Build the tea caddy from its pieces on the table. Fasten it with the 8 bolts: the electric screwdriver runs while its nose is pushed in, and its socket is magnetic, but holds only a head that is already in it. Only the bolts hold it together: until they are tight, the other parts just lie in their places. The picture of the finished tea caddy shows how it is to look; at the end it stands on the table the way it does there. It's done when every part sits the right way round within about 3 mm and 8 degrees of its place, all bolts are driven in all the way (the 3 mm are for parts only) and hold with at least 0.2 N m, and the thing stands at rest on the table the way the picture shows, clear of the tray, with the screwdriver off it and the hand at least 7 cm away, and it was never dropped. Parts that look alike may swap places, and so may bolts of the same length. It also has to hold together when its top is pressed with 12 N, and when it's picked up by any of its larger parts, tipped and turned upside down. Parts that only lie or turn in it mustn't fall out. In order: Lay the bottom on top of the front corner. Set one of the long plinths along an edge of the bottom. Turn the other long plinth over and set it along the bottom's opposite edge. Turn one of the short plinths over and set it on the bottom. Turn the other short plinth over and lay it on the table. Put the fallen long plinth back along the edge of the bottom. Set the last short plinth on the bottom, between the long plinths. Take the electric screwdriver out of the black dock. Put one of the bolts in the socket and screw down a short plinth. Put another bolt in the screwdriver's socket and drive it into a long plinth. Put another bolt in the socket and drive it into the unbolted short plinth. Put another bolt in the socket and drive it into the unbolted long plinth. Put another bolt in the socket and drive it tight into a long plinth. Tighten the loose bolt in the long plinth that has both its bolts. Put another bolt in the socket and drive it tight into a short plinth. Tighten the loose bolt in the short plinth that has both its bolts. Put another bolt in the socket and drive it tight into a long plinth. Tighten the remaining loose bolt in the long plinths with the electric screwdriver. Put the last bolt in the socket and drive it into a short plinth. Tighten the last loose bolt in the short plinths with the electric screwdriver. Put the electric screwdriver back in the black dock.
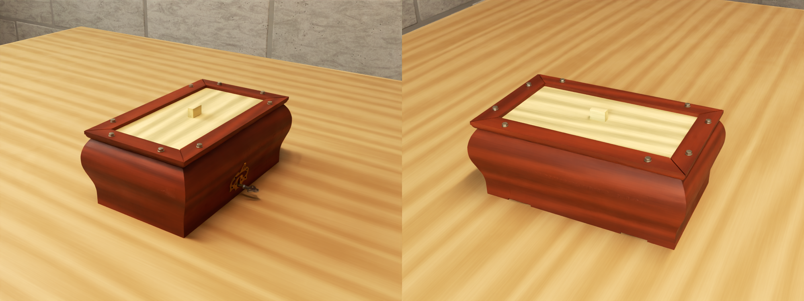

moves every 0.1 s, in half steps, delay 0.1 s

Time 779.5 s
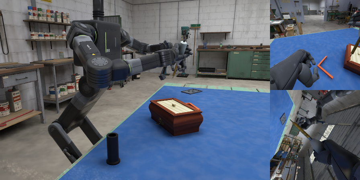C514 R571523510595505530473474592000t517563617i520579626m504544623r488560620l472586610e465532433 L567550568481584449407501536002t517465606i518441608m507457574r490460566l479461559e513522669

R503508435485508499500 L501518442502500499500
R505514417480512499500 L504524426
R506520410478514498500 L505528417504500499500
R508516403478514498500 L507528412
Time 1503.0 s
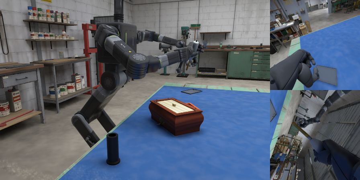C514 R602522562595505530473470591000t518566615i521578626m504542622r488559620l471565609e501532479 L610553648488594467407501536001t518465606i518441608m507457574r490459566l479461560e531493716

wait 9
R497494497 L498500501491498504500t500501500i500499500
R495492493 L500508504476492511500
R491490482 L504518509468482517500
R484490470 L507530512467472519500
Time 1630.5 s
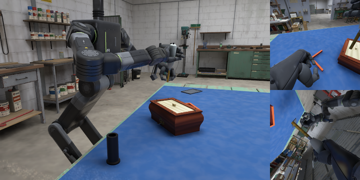C514 R564525511596508528473488596000t518567615i521578626m504542622r488559620l472565609e465528430 L552562562489587452403501525002t517466607i518441608m506457574r490460566l479461559e505533667

R562484549524498508500 L569476591509506496500
R546486536519498505500l499500500 L569474589509508496500
R528492522512500504500 L566474588509508496500
R514492509507500502500 L564474589509508496500
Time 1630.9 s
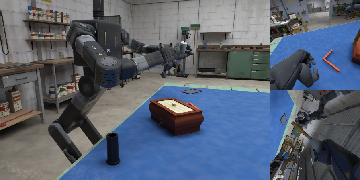C514 R576523521595508530473472592000t518567615i521578626m504542622r488559620l472565609e475534440 L567557581488590459405501530002t517466607i518441608m506457574r490460566l479461559e505510676

L560478590509506496500
Rl501499500 L556482586507506497500
L550484575507506497500
L537488557506506498500
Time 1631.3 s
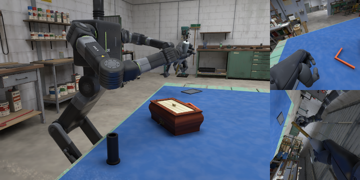C514 R577522522595507531473470592000t518567615i521578626m504542622r488559620l472565609e475535441 L579554599488593465406502535002t517466607i518441608m506457574r490460566l479461559e505498677

L523492538506504498500
L510494520
L502496506
hold
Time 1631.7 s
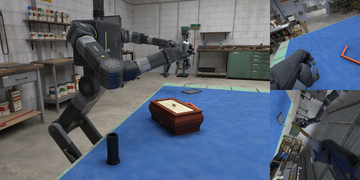C514 R578522522595507531473470592000t518567615i521578626m504542622r488559620l472564609e475535441 L584552607489594468407501537002t517466607i518441608m506457574r490460566l479461559e505498677

L497498499
hold
hold
hold
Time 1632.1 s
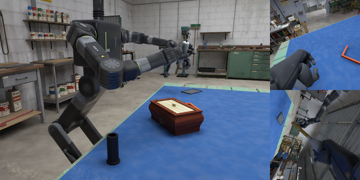C514 R577522522595507531473470592000t518567615i521578626m504542622r488559620l472564609e475535441 L584553607489594468407501537002t517466607i518441608m506457574r490460566l479461559e505498677

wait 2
B501503500
B502511500
B505523500
B507536500
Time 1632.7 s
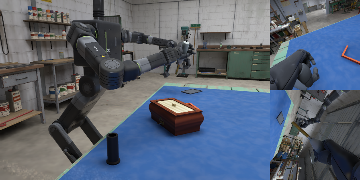C514 R578522523595507531473470591000t518567615i521578626m504542622r488559620l472564609e478535445 L585552608489594468407501537002t517466607i518441608m506457574r490460566l479461559e507498681

B509545500
B511551500
B511553500
B511552500
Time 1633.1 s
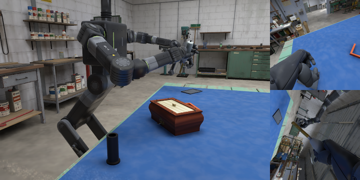C514 R590522542595507531473470592000t518567615i521578626m504542622r488559620l472564609e490535463 L597553627489594468407501537002t517466607i518441608m506457574r490460566l479461559e519498699

B510548500
B509541500
B506532500
B504520500
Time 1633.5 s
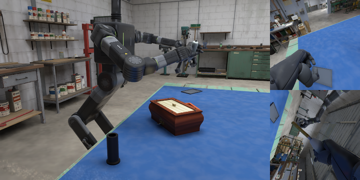C514 R601522559595507530473470592000t518567615i521578626m504542622r488559620l472564609e499535478 L608553644488594467407501537002t517466607i518441608m506457574r490460566l479461559e529498715

hold
hold
hold
hold
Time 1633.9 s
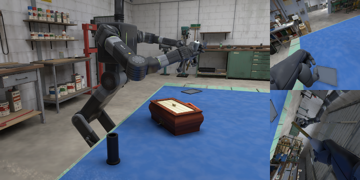C514 R602522560595507530473470592000t518567615i521578626m504542622r488559620l472564609e500535480 L609552646489594468407501537002t517466607i518441608m506457574r490460566l479461559e530498716

hold
hold
hold
hold
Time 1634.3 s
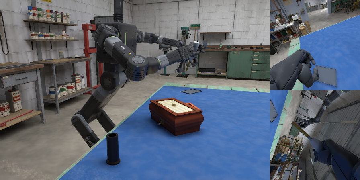C514 R603522561595507531473470592000t518567615i521578626m504542622r488559620l472564609e501535480 L610553646489594467407501537002t517466607i518441608m506457574r490460566l479461559e530498716

hold
hold
hold
hold
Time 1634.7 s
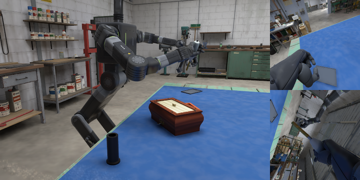C514 R603522561595507531473470592000t518567615i521578626m504542622r488559620l472564609e500535480 L609552646489594468407501537002t517466607i518441608m506457574r490460566l479461559e530498716

hold
hold
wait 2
Li500499500
R497494497 L500504500500502500500t500503500i499496500
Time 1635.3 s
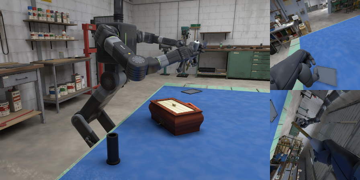C514 R603522561595507531473470592000t518567615i521578626m504542622r488559620l472564609e500535480 L609553646489594468407501537002t517466607i518441608m506457574r490460566l479461559e530498716

R495490493 L505514502502504499500
R490488480 L513530506504508500500
R486490463l499500500 L521546509506512500500i500499500
R481498450 L525568510508518499500
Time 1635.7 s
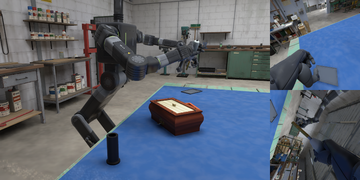C514 R602521559595507530473470592000t518567615i521578626m504542622r488559620l472564609e498534478 L611557647487594470409500540006t517468607i518437608m506457574r490460566l479461559e531510714

R477506445 L528588513510520498500
R479508450498498501500l501500500 L530602512510520498500
R486506463 L533608509509520496500
R492502479 L528600506509516496500
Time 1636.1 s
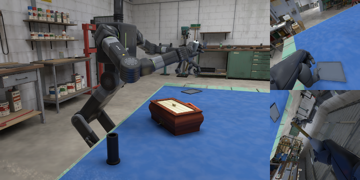C514 R598522549595507531472471592000t518567615i521578626m504542622r488559620l471565609e491537475 L617576650484596477415498553007t517469607i518437608m506457574r490460566l479461559e536529705

L521586505507512497500
L513562506505508496500
L508540503503506497500
L505520502
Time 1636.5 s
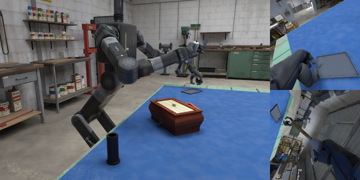C514 R598523547595507531472471592000t518567615i521578626m504542622r488559620l472565609e490537475 L622593651484597483420497560007t517469607i518437608m506457574r490460566l479461559e540537698

L502506499502502499500
hold
hold
hold
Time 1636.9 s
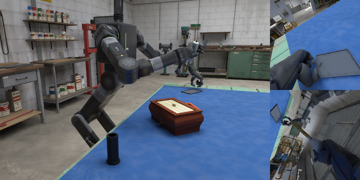C514 R597523547595507531472471592000t518567615i521578626m504542622r488559620l472565609e490537475 L622595651484597484421497561007t517469607i518437608m506457574r490460566l479461559e540538697

hold
R497496499
L497496499
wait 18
L497498497
L498500494
L496502491
L498502490
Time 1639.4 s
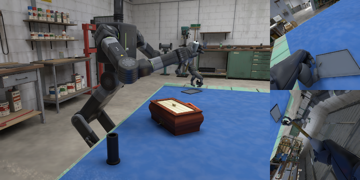C514 R597523547595507531472471592000t518567615i521578626m504542622r488559620l472565609e490537475 L622595651484597484421497561007t517469607i518437608m506457574r490460566l479461559e540538696

L496502491499498498500
L496502491
L496504489
L496504489
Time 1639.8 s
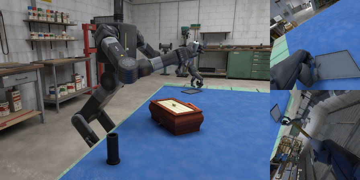C514 R597523547595507531472471592000t518567615i521578626m504542622r488559620l472565609e490537475 L622596649485597483420498560007t517469607i518437608m506457574r490460566l479461559e540539696

L496504489
L496502489
L496502489500498500500
L495502491
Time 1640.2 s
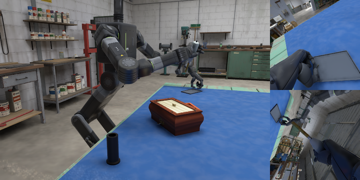C514 R598523547595507531472471592000t518567615i521578626m504542622r488559620l472565609e490537475 L622598647485597483420498560007t517469607i518437608m506457574r490460566l479461559e540540695

L495504493
L497506497
L497506499
L497508499
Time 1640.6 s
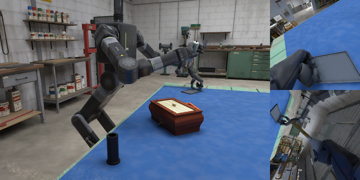C514 R598523547595507531472471592000t518567615i521578626m504542622r488559620l472565609e491537475 L621599646485597483419498559007t517469607i518437608m506457574r490460566l479461559e540541695

L497508497
L497510499
L499510498
L497496499
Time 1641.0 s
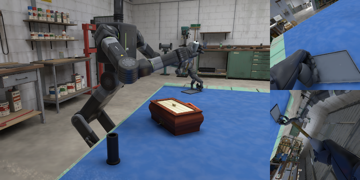C514 R597523547595507531472471592000t518567615i521578626m504542622r488559620l472565609e491537475 L621601646485597483420498559006t517469607i518438608m506457574r490460566l479461559e540542694

hold
hold
hold
hold
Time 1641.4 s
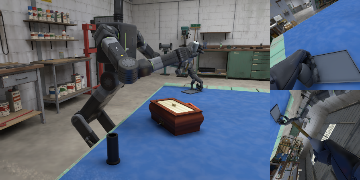C514 R598523547595507531472471592000t518567615i521578626m504542622r488559620l472565609e491537475 L621601646485597483420498559007t517469607i518437608m506457574r490460566l479461559e540542694

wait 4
L500498500t500497500i500503500
L500502500t500497499i500502499m500500499
L498504501t501495498i501504498m500500497r500500497l500500498
L498506501t501495497i501505497m500500497l501500497
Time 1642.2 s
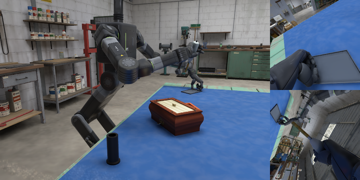C514 R597523547595507531472471592000t518567615i521578626m504542622r488559620l472565609e491537475 L622601645485597483420498559002t518465606i518440607m506457573r490460565l479461559e540542694

Lm500500497r500500497
L498504501i500502500m500500497r500500497l501499497
Lt500498500i500501501m500500497r500500497
L496504501m500500497r500500497l500500498
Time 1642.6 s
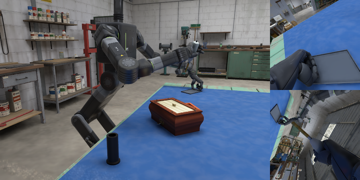C514 R597523547595507531472471592000t518567615i521578626m504542622r488559620l472565609e491537475 L622602645485597483420498559000t518461604i519444605m506457569r490460561l479460555e540542693

Lt499500501i499499502m500500497r500500497l500500498
L496506501t499501501r500499498
Lt500500501i500500501m500499499r500498500l500499500
L496508501t500497499i500502500m500499499r500498500l500499500
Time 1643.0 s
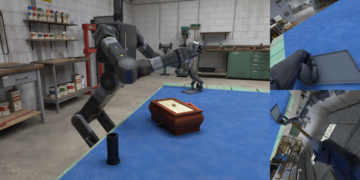C514 R597523547595507531472471592000t518567615i521578626m504542622r488559620l472565609e491537475 L622602645485597483420498559000t518461604i519444605m506456566r490459559l479460553e540542693

Li500503500m500499498r500499499l500499499
Lr499499498l500499498
Lm500499498r499499498
Lt500498500r500499498
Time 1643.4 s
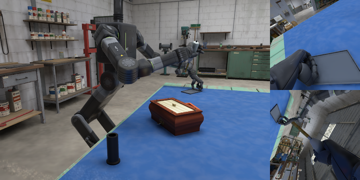C514 R597523547595507531472471592000t518567615i521578626m504542622r488559620l472565609e491537475 L622602645485597483419498559000t518459604i519446605m506455564r490457557l478458552e540542693

Li500502500
hold
hold
Lt500498500
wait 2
Li500503500
hold
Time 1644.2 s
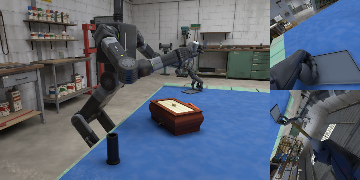C514 R597523547595507531472471592000t518567615i521578626m504542622r488559620l472565609e491537475 L622602645485597483419498559000t518459604i519445605m506455563r490457556l478458551e540542693

hold
Lt500497499e488532481
hold
L494508502
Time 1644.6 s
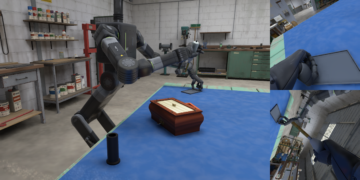C514 R597523547595507531472471592000t518567615i521578626m504542622r488559620l472565609e491537475 L622602645486597483419499559000t518459604i519446606m506455563r490457556l478458551e539546691

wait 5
L494506502
hold
hold
hold
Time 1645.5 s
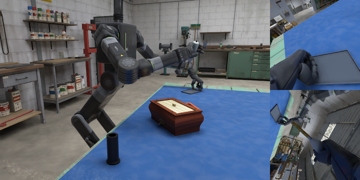C514 R597523547595507531472471592000t518567615i521578626m504542622r488559620l472565609e491537475 L622602645485597483419498559000t518459604i519446606m506455563r490457556l478458551e539546691

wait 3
Le495510493
hold
hold
L494508502i500504499
hold
hold
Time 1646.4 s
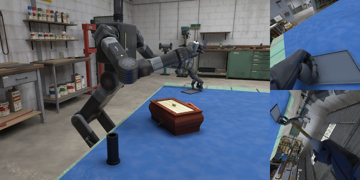C514 R597523547595507531472471592000t518567615i521578626m504542622r488559620l472565609e491537475 L622602645485597483419498559000t518459604i519446606m506455563r490457556l478458551e539547690

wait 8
Le497508493
hold
hold
Li501503498
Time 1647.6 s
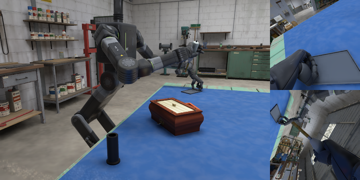C514 R597523547595507531472471592000t518567615i521578626m504542622r488559620l472565609e491537475 L622602645485597483419499559000t518459604i519446606m506455563r490457556l478458551e538548690

hold
hold
Lt500497500
Li500504499
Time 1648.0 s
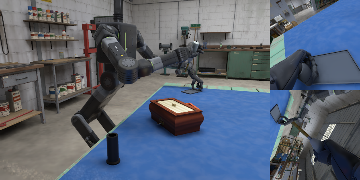C514 R597523547595507531472471592000t518567615i521578626m504542622r488559620l472565609e491537475 L622602645485597483419498559000t518459604i520446606m506455563r490457556l478458551e538548690

hold
hold
hold
hold
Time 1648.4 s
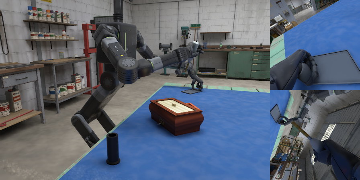C514 R597523547595507531472471592000t518567615i521578626m504542622r488559620l472565609e491537475 L622602645485597483419498559000t518459605i519446606m506455563r490457556l478458551e538548690

Rm501494497
hold
Rm501493497
Rm501493496
hold
Rm501493496
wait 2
Rm501494497
hold
Rm501493497
Rm501493496 Lt501496498i501505497
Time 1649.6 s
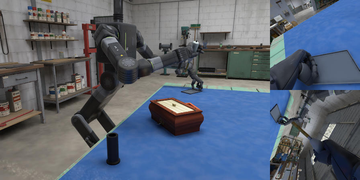C514 R597523547595507531472471592000t518567615i521578626m504542622r488559620l472565609e491537475 L622602645485597483419498559000t518459605i519446606m506455563r490457556l478458551e538548690

Rm501493496 L494504502t501491495i502510494m500501501r500500501
L494498502t502486491i503514490
Rm501494497 L496488500r499500500
L496476500t502485491i503515490m500500499
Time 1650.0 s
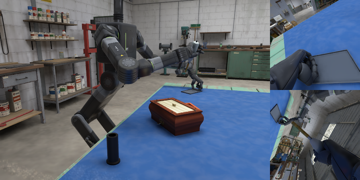C514 R598523547595507531472471592000t518567615i521578626m505542622r488559620l472565609e491537475 L622601646485597483419498559000t518459605i519446606m506456564r490457557l478458551e538547690

L497466499m500499499r500500499
Rm501492496 L496464500
L497474499
Rm501493496
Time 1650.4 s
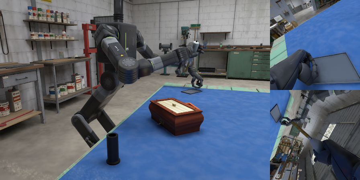C514 R597523547595507531472471592000t518567615i521578626m505542622r488559620l472565609e491537475 L621595646485597483419498559000t518458605i519446607m506455563r490457556l478459551e538545692

Rm501494497
hold
hold
Rt501518488m502492496
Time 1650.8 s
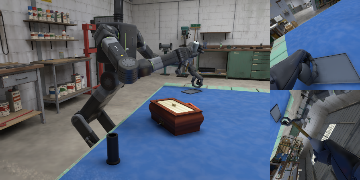C514 R598523547595507531472471592000t518567615i521578626m504542622r488559620l472565609e491537475 L621595646485597483419498559000t518458605i519446607m506455563r490457556l478459551e538545692

hold
hold
Rm501493496
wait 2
Rm501494497
hold
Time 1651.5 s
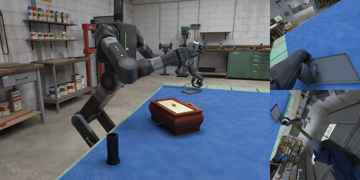C514 R598523547595507531472471592000t518566615i521578626m505542622r488559620l472565609e491537475 L621595646485597483419498559000t518458605i519446607m506455563r490457556l478459551e538545692

hold
Rm502492496
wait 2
Rm501493496
hold
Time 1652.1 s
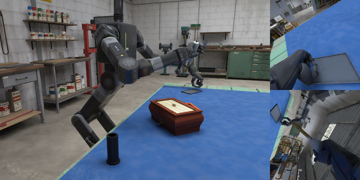C514 R598523547595507531472471592000t518567615i521578626m504542622r488559620l472565609e491537475 L621595646485597483419498559000t518458605i519446607m506455563r490457556l478459551e538545692

hold
hold
Rm500494497
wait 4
Rl501500500
Li504515489
hold
hold
hold
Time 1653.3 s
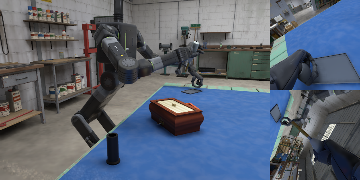C514 R598523547595507531472471592000t519566615i521578626m505543622r488559620l473565609e491537475 L621595646485597483419498559000t518458605i519446607m506455563r490457556l478459551e538545692

hold
L495494498
L490490491496496501500
L487484482491490504500
L480476471484484508500
Rm500493496 L472470461478480510500t503486491
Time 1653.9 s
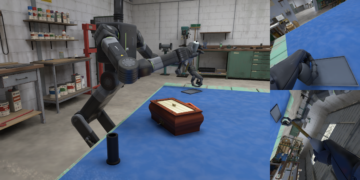C514 R598523547595507531472471592000t519566615i521578626m505543622r488559620l473565609e491537475 L619593642483596476416499554000t518458605i519446607m506455563r490457556l478459551e536546693

L466464457475478512500
L463464454472476511500t502486491
Rm501491495 L461466455472474511500i504515488
R498498501l499500500 L461470453472476511500
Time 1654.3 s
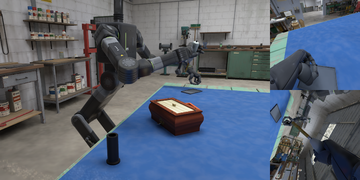C514 R598523547595507531472471592000t518567615i521578626m505542622r488559620l473565609e491537475 L613586633482588456408501539000t518459605i519446607m506455563r490457556l478459551e529548696

R501500508m501492496 L462470452472476511500
R503506520m501494497 L464472450471476509500
R512512538 L462472450471476507500
R518520553 L459474449471476507500
